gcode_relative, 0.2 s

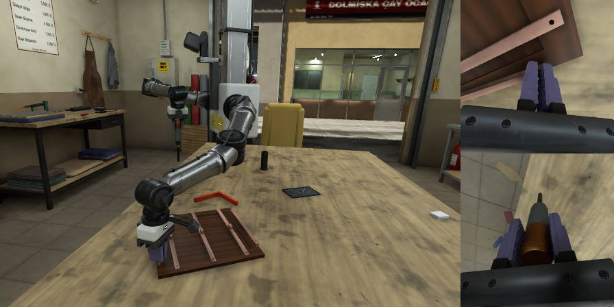R 301 -11 1022, 0 -21 -98, -100 0 0, 30. L 484 725 792, 0 0 -100, 62 78 0, 5. Base. Camera 528 1366 1235, -35 -90 -25, -94 35 2

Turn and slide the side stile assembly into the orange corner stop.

T1 G91 G1 X0.0 Y0.0 Z0.0 A0.0 B0.0 C0.0 S0.2
T2 G91 G1 X0.0 Y0.0 Z0.0 A0.0 B0.0 C0.0 S0.3
